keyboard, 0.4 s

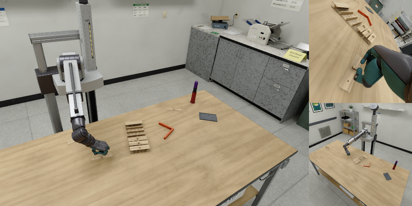R -271 1019 935, -2 100 -1, 93 3 36, 2, tips 18 32 104, 18 63 105, 6 36 87, -9 31 78, -18 32 70. Base. Camera 1815, 4 55 84, 100 -6 0

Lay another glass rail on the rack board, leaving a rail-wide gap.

> a1 f5 x1
